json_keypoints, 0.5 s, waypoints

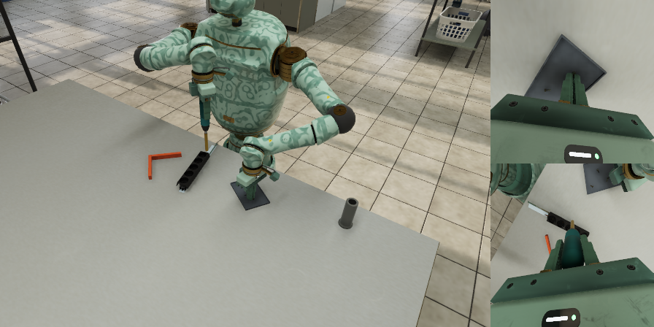R 423 91 280, 0 0 -100, 57 82 0, 32. L 440 295 15, 0 0 -100, 99 -16 0, 2. Base. Camera 1184 724 866, -66 -41 -63, -54 84 3
{"right": {"points": [423.4, 90.8, 399.9, 408.1, 70.0, 279.9, 437.6, 112.5, 279.9]}, "left": {"points": [439.9, 295.7, 135.0, 450.3, 293.6, 15.0, 428.8, 297.1, 15.0]}, "base": [0.0, 0.0, 0.000]}

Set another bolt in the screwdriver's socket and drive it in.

{"right": {"points": [423.3, 90.8, 400.8, 410.8, 74.0, 280.8, 434.7, 108.5, 280.8]}, "left": {"points": [437.0, 295.4, 182.0, 447.6, 285.6, 62.5, 427.6, 284.5, 62.4]}}
